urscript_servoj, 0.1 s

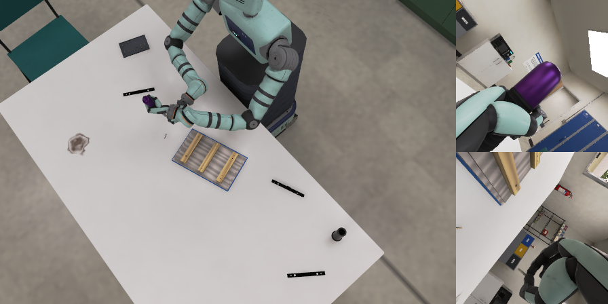R joints 61 17 -62 96 7 -93 25, 583 18 162, 81 -51 -29, 53 84 -1, 0, tips 15 33 91, 16 44 92, 6 36 59. L joints 53 20 -21 86 97 -30 62, 612 -32 348, -9 -97 24, -99 10 3, 0, tips 31 -52 87, 17 -28 64, 5 -27 62. Torso joints 219. Base. Camera 833 875 1909, -19 -29 -94, -76 65 -5
servoj([1.0564, 0.2990, -1.0865, 1.6765, 0.1261, -1.6148, 0.4408]) # right
rq_move(255) # right
set_thumb([0.015, 0.033, 0.091]) # right
set_index([0.016, 0.044, 0.092]) # right
set_middle([0.006, 0.036, 0.059]) # right
servoj([0.9300, 0.3518, -0.3604, 1.4990, 1.6931, -0.5253, 1.0824]) # left
rq_move(255) # left
set_thumb([0.031, -0.052, 0.087]) # left
set_index([0.017, -0.028, 0.064]) # left
set_middle([0.005, -0.027, 0.062]) # left
set_torso([0.219])
set_base([0.000, 0.000, 0.0000])

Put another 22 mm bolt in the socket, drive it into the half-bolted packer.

rq_move(254) # right
set_thumb([0.015, 0.035, 0.090]) # right
set_index([0.017, 0.042, 0.090]) # right
servoj([0.9528, 0.3637, -0.3660, 1.4978, 1.6749, -0.5250, 1.1195]) # left
set_thumb([0.028, -0.063, 0.080]) # left
set_index([0.018, -0.038, 0.041]) # left
set_middle([0.006, -0.037, 0.044]) # left
